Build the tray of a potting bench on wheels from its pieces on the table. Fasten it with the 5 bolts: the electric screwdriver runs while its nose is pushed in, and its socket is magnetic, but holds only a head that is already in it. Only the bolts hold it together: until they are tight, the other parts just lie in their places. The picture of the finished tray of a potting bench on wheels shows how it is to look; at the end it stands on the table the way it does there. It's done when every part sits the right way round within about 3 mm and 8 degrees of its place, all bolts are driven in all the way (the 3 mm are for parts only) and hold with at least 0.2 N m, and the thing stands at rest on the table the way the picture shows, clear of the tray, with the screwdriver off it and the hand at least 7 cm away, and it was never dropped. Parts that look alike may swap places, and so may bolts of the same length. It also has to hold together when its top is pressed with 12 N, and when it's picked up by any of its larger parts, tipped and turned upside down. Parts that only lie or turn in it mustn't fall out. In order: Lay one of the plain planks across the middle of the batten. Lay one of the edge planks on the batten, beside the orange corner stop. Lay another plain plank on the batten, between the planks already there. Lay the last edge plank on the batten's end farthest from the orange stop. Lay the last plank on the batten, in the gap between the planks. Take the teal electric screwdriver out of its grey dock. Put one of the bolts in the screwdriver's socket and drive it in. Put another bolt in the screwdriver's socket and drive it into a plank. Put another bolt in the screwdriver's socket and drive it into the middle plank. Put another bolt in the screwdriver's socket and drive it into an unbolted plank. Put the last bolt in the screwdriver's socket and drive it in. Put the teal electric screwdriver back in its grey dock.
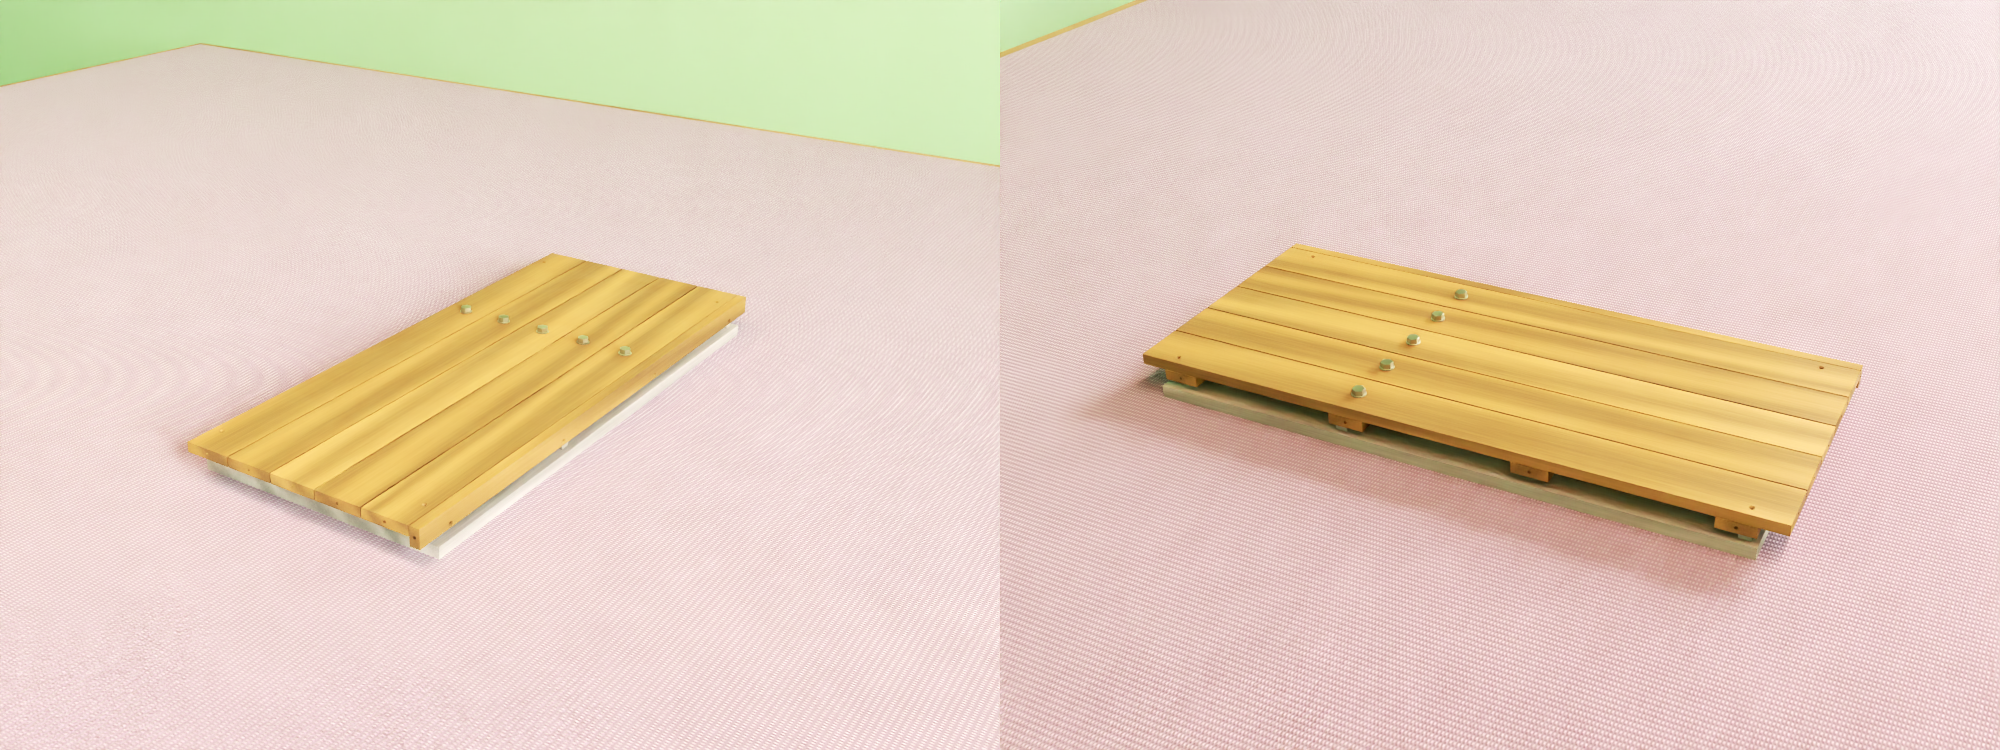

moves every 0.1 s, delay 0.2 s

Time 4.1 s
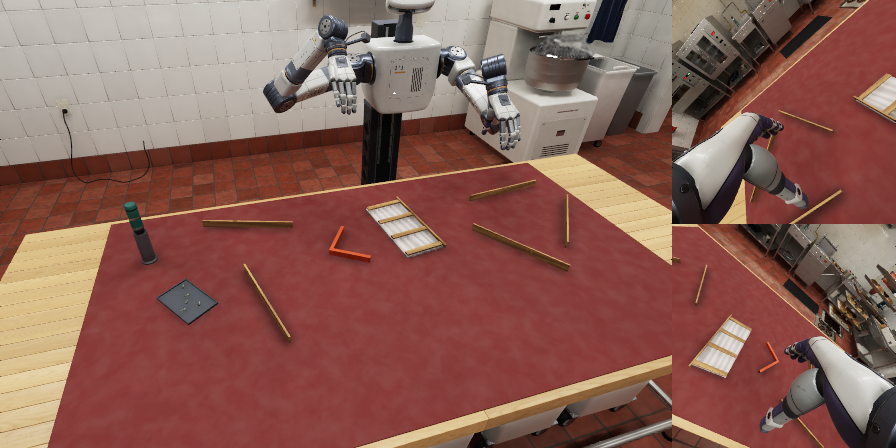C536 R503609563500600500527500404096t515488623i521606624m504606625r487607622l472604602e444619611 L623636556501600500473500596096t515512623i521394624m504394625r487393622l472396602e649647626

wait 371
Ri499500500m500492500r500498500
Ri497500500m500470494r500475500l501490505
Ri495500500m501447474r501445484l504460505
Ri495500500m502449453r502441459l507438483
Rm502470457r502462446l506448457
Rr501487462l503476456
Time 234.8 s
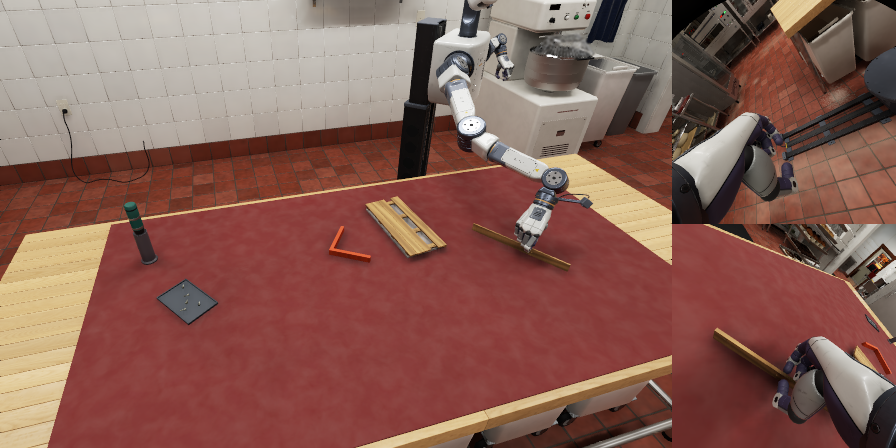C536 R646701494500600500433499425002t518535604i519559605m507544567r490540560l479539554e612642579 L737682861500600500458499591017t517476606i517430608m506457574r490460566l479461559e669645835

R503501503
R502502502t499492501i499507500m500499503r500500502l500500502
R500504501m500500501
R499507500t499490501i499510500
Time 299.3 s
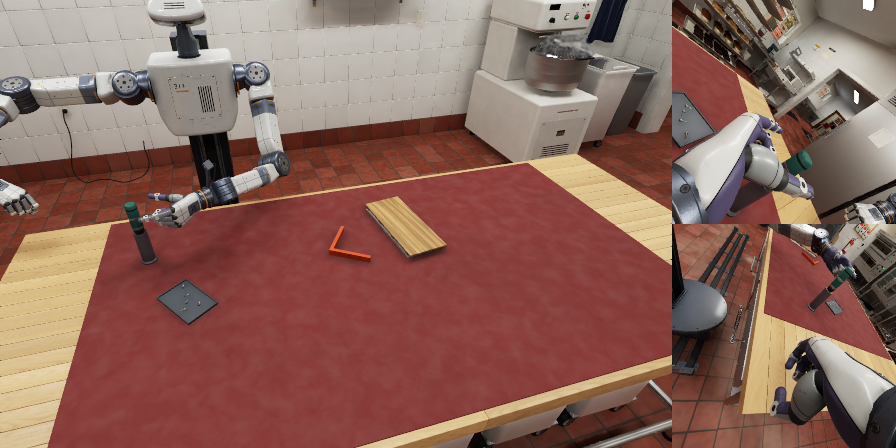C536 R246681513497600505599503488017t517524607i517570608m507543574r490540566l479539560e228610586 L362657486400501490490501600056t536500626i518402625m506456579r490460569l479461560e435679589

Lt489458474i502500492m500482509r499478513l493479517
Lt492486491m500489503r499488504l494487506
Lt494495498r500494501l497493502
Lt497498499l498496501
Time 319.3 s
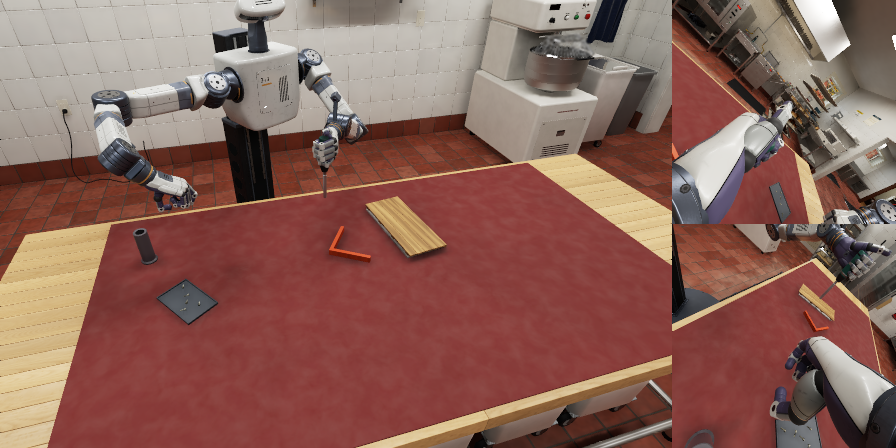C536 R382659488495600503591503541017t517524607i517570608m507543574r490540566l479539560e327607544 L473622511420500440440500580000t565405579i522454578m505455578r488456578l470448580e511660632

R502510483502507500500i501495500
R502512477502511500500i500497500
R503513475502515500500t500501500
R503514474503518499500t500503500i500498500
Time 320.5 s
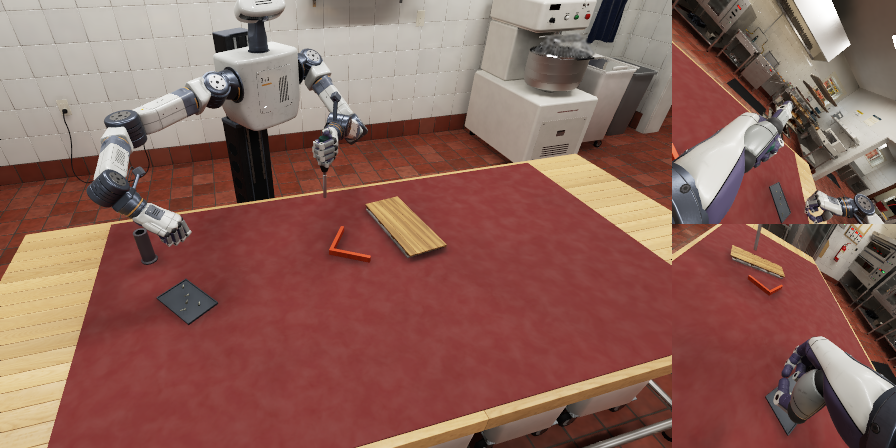C536 R385671465504599515599499484000t518537604i519554605m507543571r490540563l479539557e336619536 L473622511420500440440500580000t565405579i522454578m505455578r488456578l470448580e511660632

R502510480502520497500t500499501m500500501r500500501l500500501
R502511480502520497500
R502510480502520497500
R502511480502521497500
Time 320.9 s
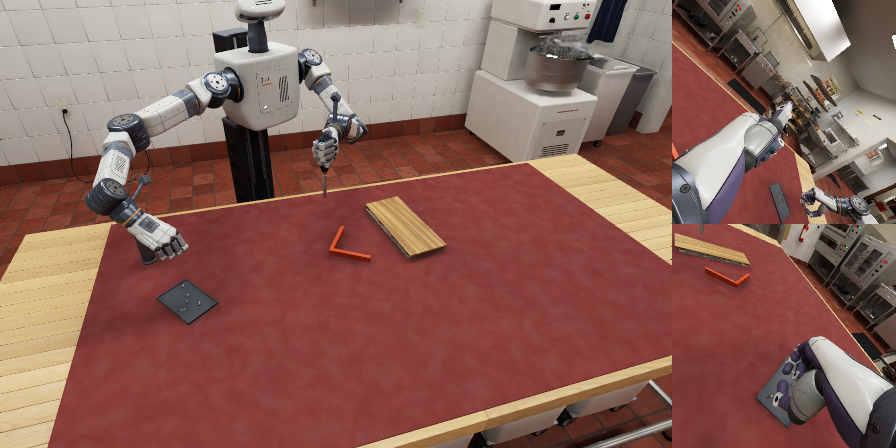C536 R386675458512598517591496459002t518534606i518559608m506543574r490540566l479539559e338622535 L473622511420500440440500580000t565405579i522454578m505455578r488456578l470448580e511660632

R501510479501521497500
R502511480501520497500
R502511480501520496500
R502511479501520496500
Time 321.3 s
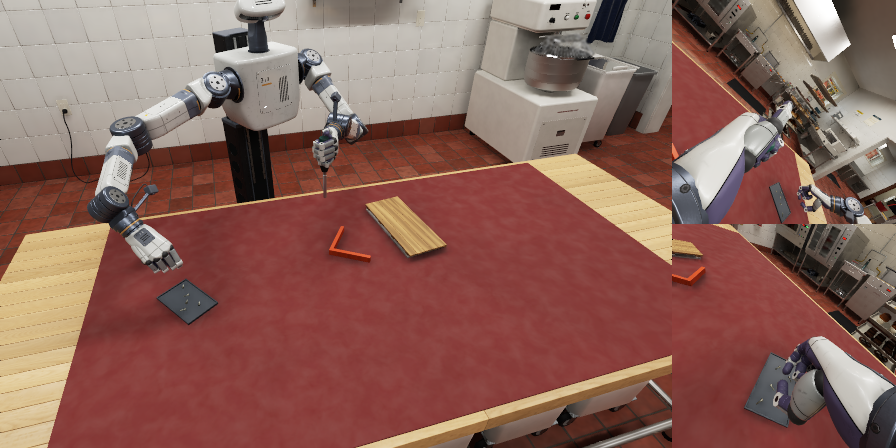C536 R387679449521597515576494435002t518534606i518559608m506543574r490540566l479539560e340624534 L473622511420500440440500580000t565405579i522454578m505455578r488456578l470448580e511660632

R501513477500520496500
R502515476500520496500
R503520477500519497500
R504523478500517497500
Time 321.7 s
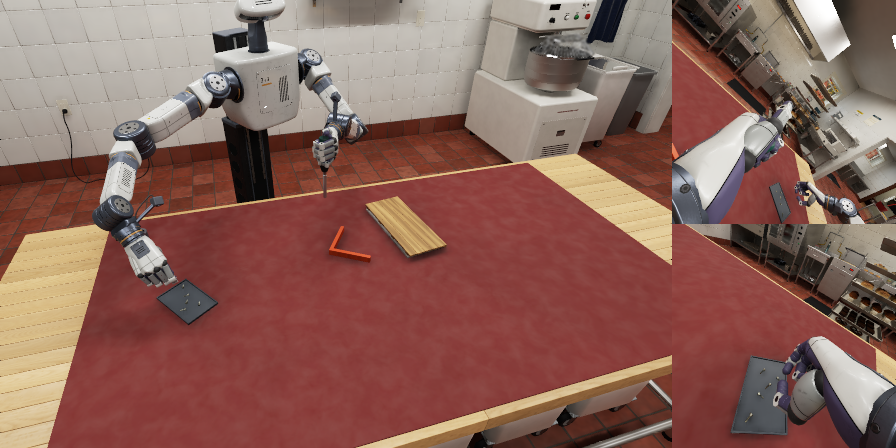C536 R388684441530595510555491417002t518534606i518559608m506543574r490540566l479539560e342627534 L473622511420500440440500580000t565405579i522454578m505456578r488456578l470448580e511660632

R503526482500513498500
R501526486500509499500
R500523492499505499500
R500520497499502500500
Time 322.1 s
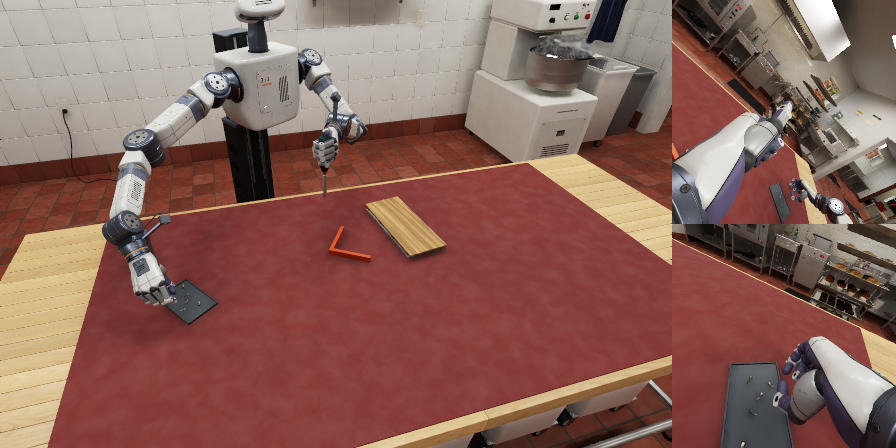C536 R389693432535594504536490407002t518534606i518559608m506543574r490540566l479539560e348633531 L473622511420500440440500580000t565405579i522454578m505456578r488456578l470448580e511660632

R499514500
R500506500
hold
hold
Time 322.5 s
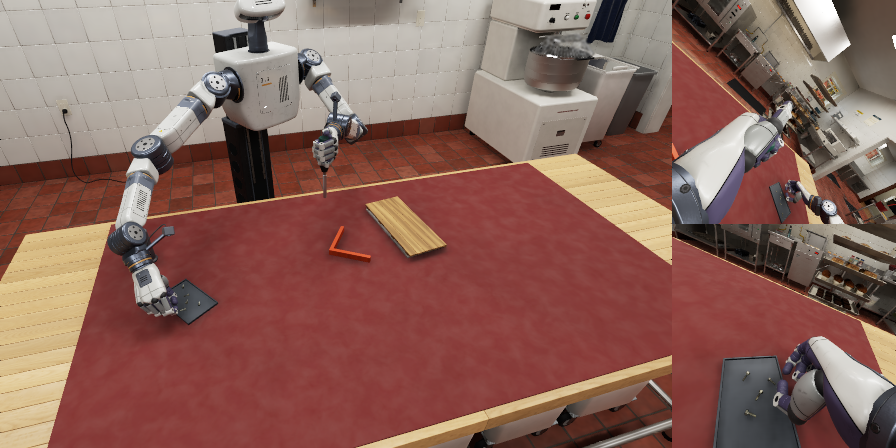C536 R389700431535594502533490406002t518534606i518559608m506543574r490540566l479539560e353638530 L473622511420500440440500580000t565405579i522454578m505456578r488456578l470448580e511660632

hold
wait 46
R502503502
R505506505e496498501
R506507505
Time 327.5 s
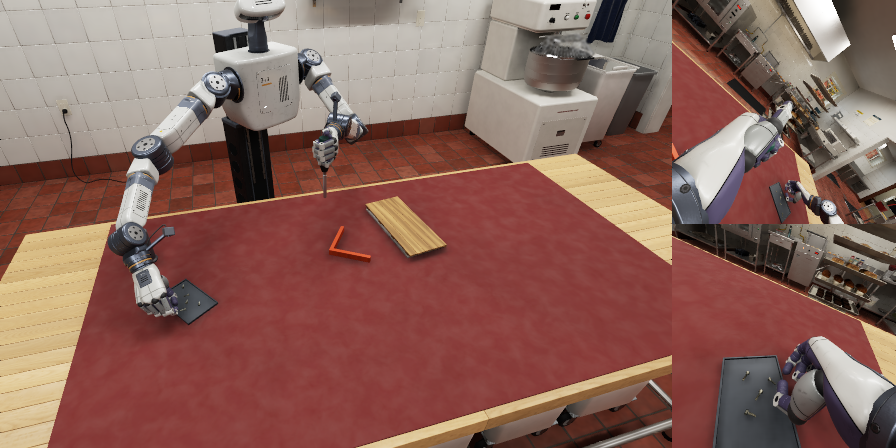C536 R389700431535594502533490406002t518534606i518559608m506543574r490540566l479539560e354638530 L473622511420500440440500580000t565405579i522454578m505456578r488456578l470448580e511660632

R504506504
R504506503
R503505502
R501504501
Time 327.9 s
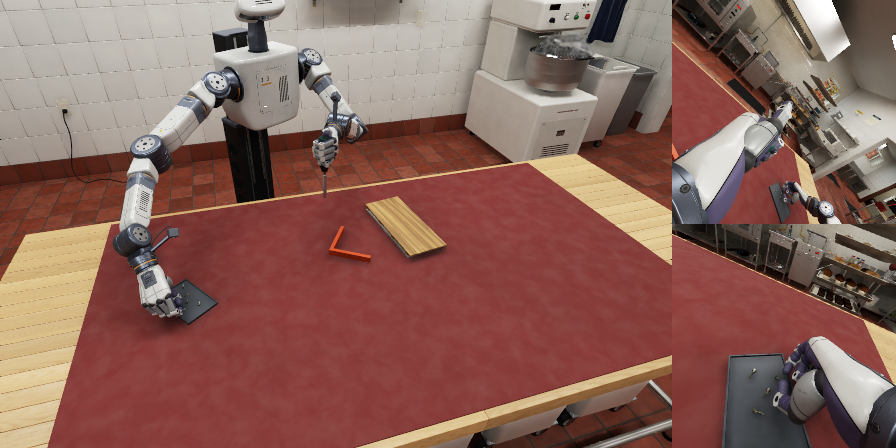C536 R391703433535594502534490406002t518534606i518559608m506543574r490540566l479539560e353638531 L473622511420500440440500580000t565405579i522454578m505456578r488456578l470448580e511660632

R500503501
hold
hold
hold
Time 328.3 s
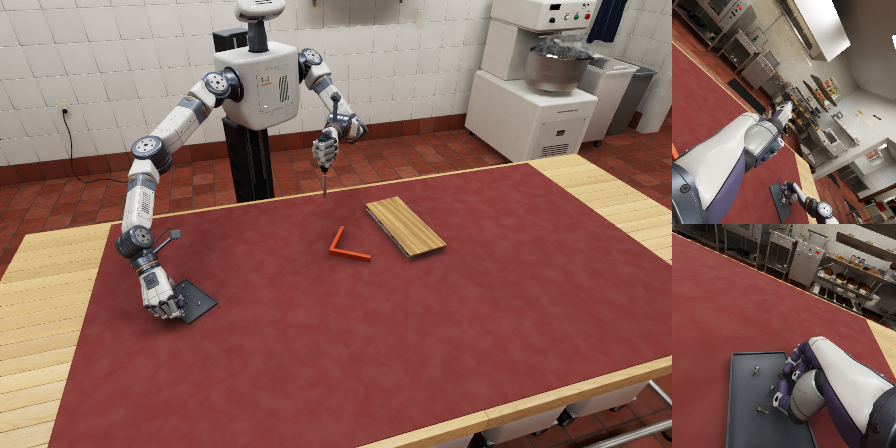C536 R392704433535594502533490406002t518534606i518559608m506543574r490540566l479539560e353639531 L473622511420500440440500580000t565405579i522454578m505456578r488456578l470448580e511660632

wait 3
R500502500
R500504500
R500505500
R500506500t499503500i500497500
Rt499502500i500498499r500500499l500500499
Rt500504499i501496498m500500497r500500497l500500497
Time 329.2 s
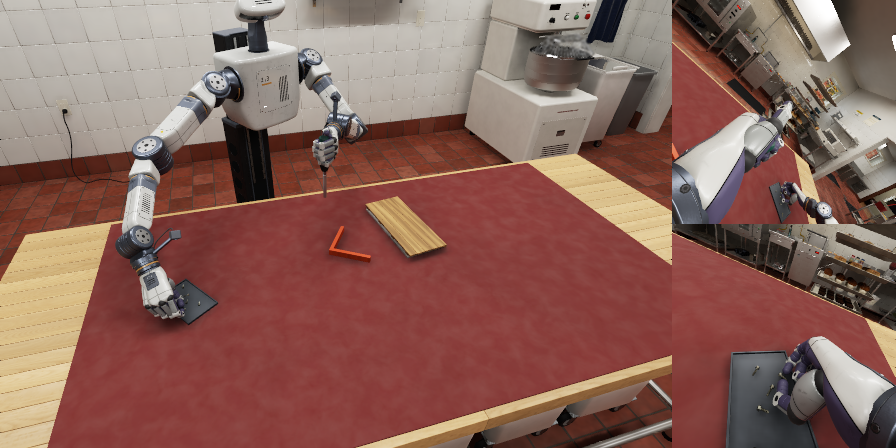C536 R392705433535594502533489406001t518535605i518559608m506543574r490540566l479539560e353639531 L473622511420500440440500580000t565405579i522454578m505456578r488456578l470448580e511660632

R501505500t500503500i501496498l501500497
R501505500t499503500m500500497r500500497
Rm500500497r500500497l501501497
R501505501m500500497
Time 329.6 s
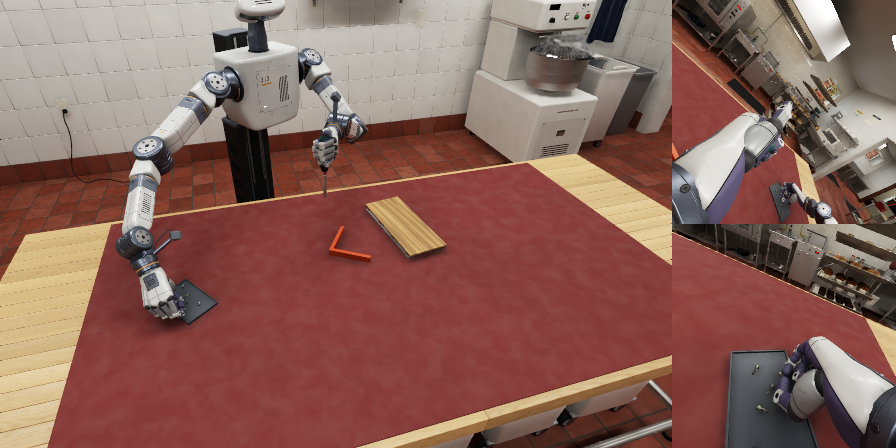C536 R392705433535594502533489406000t519539604i519556606m506543571r490540564l479539557e354639531 L473622511420500440440500580000t565405579i522454578m505456578r488456578l470448580e511660632

Rt499501500i500498499m500500497r500500497
Ri500498500m500500497r500500497l500500498
R500506500t500500501m500500497l500500498
Rt500501501m500500497r500501498
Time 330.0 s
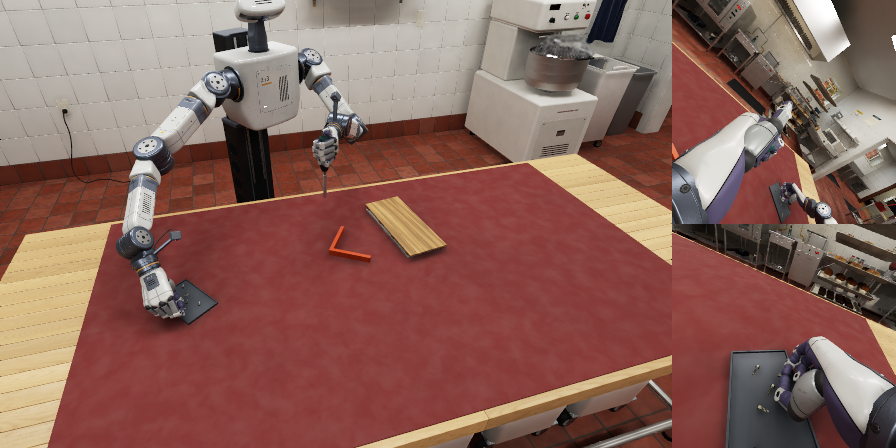C536 R392705433535594502533489406000t518541604i519555606m506543568r490540561l479540554e354640531 L473622511420500440440500580000t565405579i522454578m505456578r488456578l470448580e511660632

Ri500498499m500501498r499501498l500501499
Rt500502500m500501498l500501499
Ri501497499r499501498
Rm500501499l500501499
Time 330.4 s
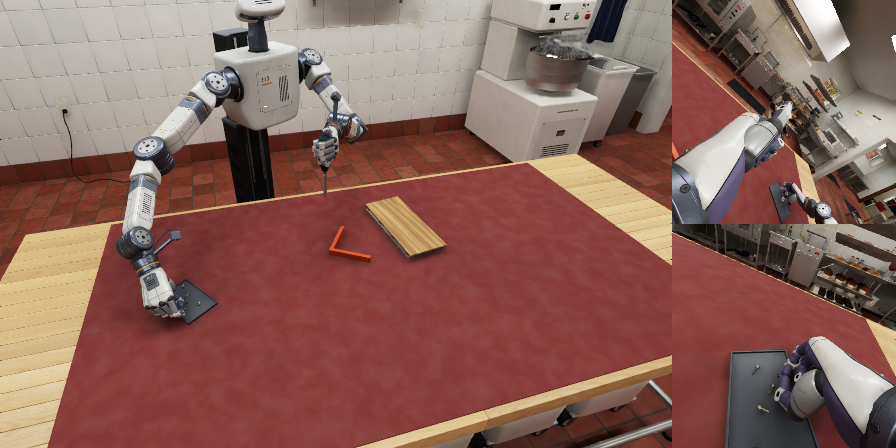C536 R392705433535594502533489406000t519541604i519554606m506544564r490541558l479540552e354640531 L473622512420500440440500580000t565405579i522454578m505456578r488456578l470448580e511660632

Rr500501499
Ri500497499r500502499l500501499
hold
Re505523507
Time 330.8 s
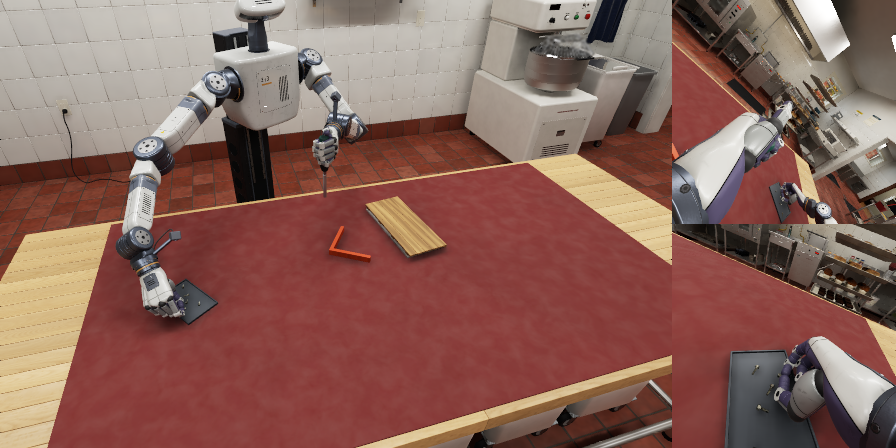C536 R392705433535594502533489406000t519541604i520554607m506545563r490542556l479541551e354640531 L473622511420500440440500580000t565405579i522454578m505456578r488456578l470448580e511660632

hold
hold
hold
hold
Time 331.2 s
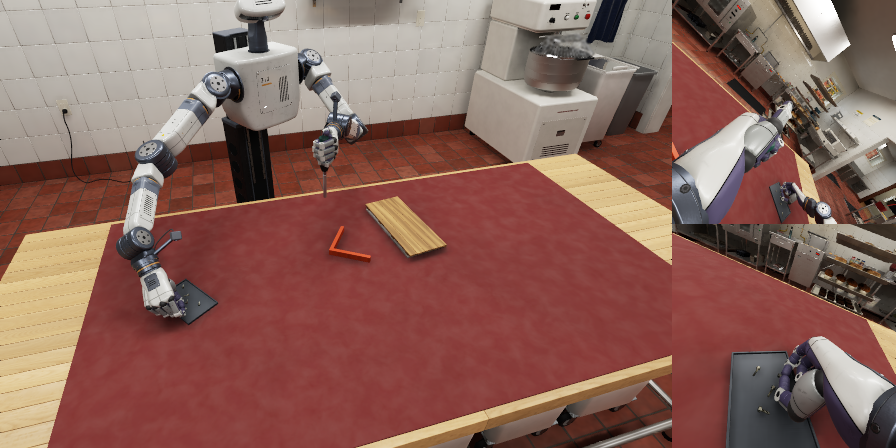C536 R392705433536593502534489407000t519541604i519554607m506545563r490543556l478542551e355644532 L473622511420500440440500580000t565405579i522454578m505456578r488456578l470448580e511660632

hold
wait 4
Rt499502501i500496498
hold
hold
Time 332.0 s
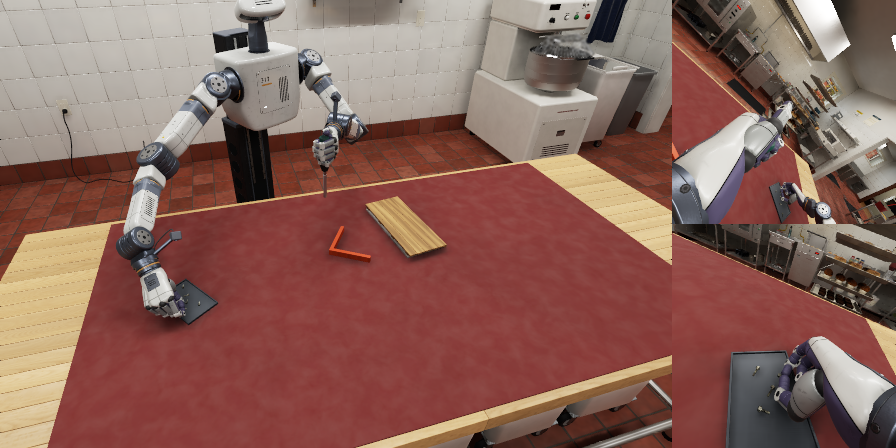C536 R392705433535594502533489406000t519541604i519554607m506545563r490543556l478542551e355645532 L473622511420500440440500580000t565405579i522454578m505456578r488456578l470448580e511660632

Ri501496498
hold
hold
hold
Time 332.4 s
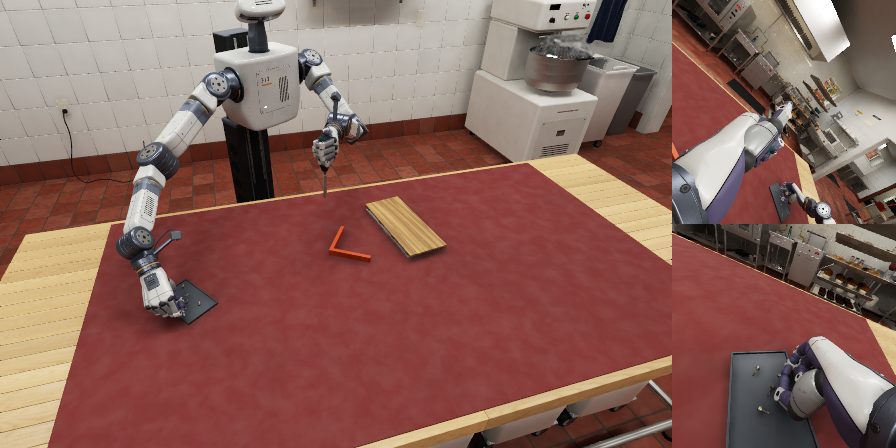C536 R392705433535594502533489406000t519541604i519554607m506545563r490543556l478542551e355645532 L473622511420500440440500580000t565405579i522454578m505456578r488456578l470448580e511660632

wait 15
Rt499501500
hold
hold
hold
hold
hold
hold
Ri501496497
hold
hold
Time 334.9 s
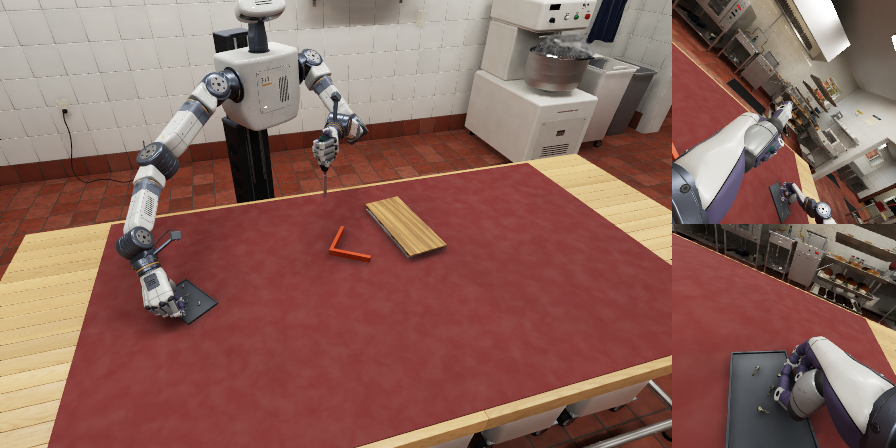C536 R392705433535594502533489406000t519541604i519554607m506545563r490543556l478542551e355645532 L473622511420500440440500580000t565405579i522454578m505456578r488456578l470448580e511660632

hold
Ri500496498
hold
hold
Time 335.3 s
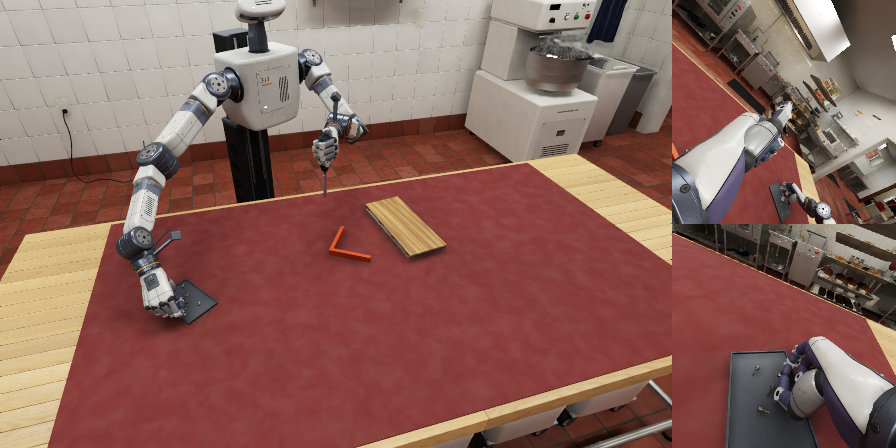C536 R392705433535594502533489406000t519541604i520555606m506545563r490543556l478542551e355645532 L473622511420500440440500580000t565405579i522454578m505456578r488456578l470448580e511660632

L500499499
R499503501 L502494499
R499500501 L505486500
R499497501 L509476501
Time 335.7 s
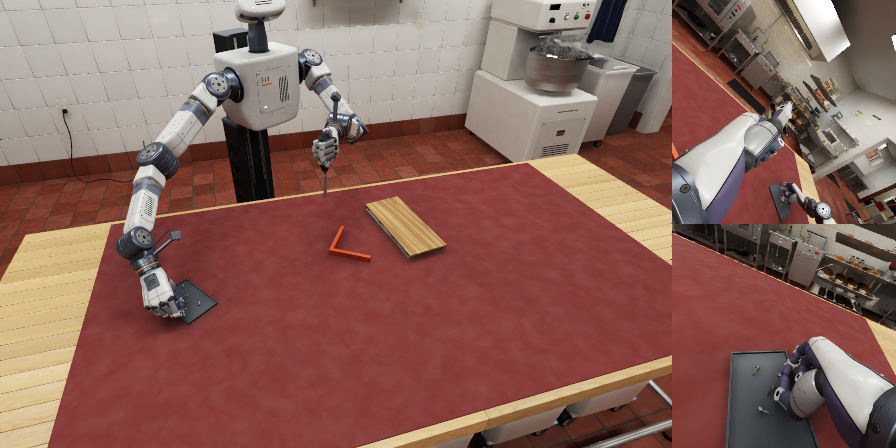C536 R392705433535594502533489406000t519541604i519554606m506545563r490543556l478542551e355645532 L473622511420500440440500580000t565405579i522454578m505456578r488456578l470448580e511660632

R500492500 L512469504
R500486500500500499500t499502500i501496498 L515459505501500499500
R502481501 L516453505
R504477504501499498500t500503499 L516451504502500499500e515466492
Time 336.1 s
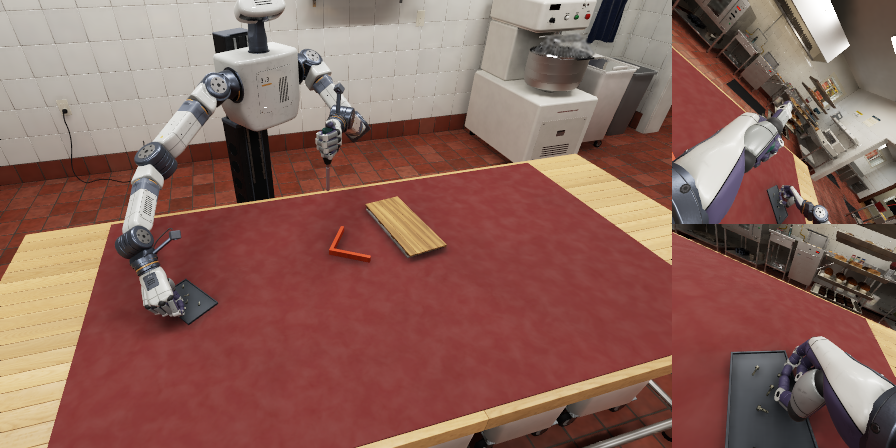C536 R392704433535594502533490406000t518541605i519554607m506545563r490543556l478542551e353644533 L476614512420500440440500580000t565405579i522454578m505456578r488456578l470448580e513656631

R506474506501497497500 L516454503
R511475511502496495500 L514460504i500500496
R517479516503495494500 L511469504
R522484520503495493500 L508477504
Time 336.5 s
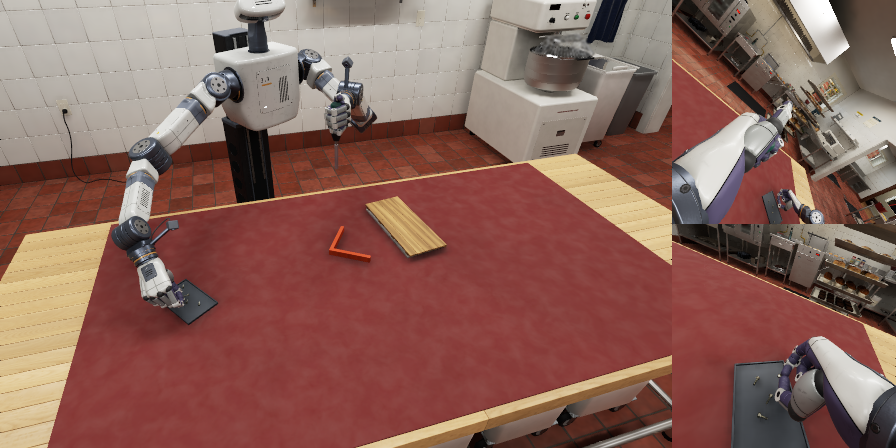C536 R393695434537593503534490407000t518541605i519554607m506545563r490543556l478542551e349640533 L483596513420502440440499580000t565405579i522454578m505456578r488456578l470448580e519644628

R524487522504495493500 L507481503m500500496
R526490522504494493500 L505486502
R526491521504494492500 L504488502
R525493521504493492500
